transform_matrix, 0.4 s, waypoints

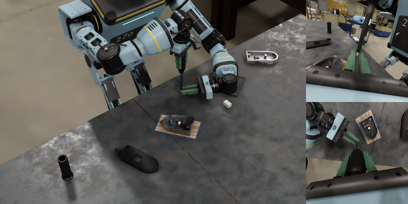R 472 8 1049, 0 0 -100, 35 -94 0, 35. L 477 16 891, -49 -87 -8, -87 50 0, 12. Base. Camera 1573 -868 2164, -61 40 -69, 58 81 -4
right matrix: 0.938 0.346 0.001 0.472 0.346 -0.938 0.001 0.008 0.002 -0.001 -1.000 1.049; gripper: 0.035
left matrix: -0.044 -0.868 -0.494 0.477 -0.069 0.496 -0.866 0.016 0.997 -0.004 -0.081 0.891; gripper: 0.012
base: 0.000 0.000 0.000

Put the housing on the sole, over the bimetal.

right matrix: 0.939 0.345 -0.002 0.519 0.345 -0.939 -0.002 -0.017 -0.003 0.001 -1.000 1.032; gripper: 0.000
left matrix: -0.278 -0.867 -0.414 0.482 -0.155 0.466 -0.871 0.113 0.948 -0.178 -0.263 0.884
